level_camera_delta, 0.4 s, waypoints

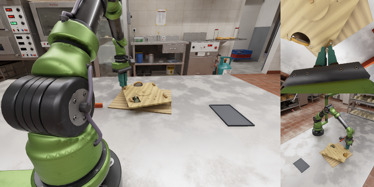R -97 256 673, 0 100 0, -61 1 -79, 11. Camera 314, -1 43 90, 100 1 0

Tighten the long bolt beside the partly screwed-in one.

R502500499500511500501
